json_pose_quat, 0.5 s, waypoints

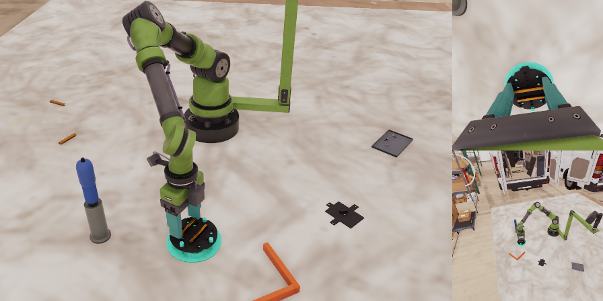R 463 15 50, 0 0 -100, -91 41 0, 60. Camera 1184 208 787, -80 -11 -59, -13 99 0
{"arm": {"position": [0.463, 0.015, 0.050], "rotation": [0.000, -0.545, 0.839, -0.001], "gripper": 0.060}}

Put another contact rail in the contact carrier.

{"arm": {"position": [0.463, 0.015, 0.046], "gripper": 0.050}}
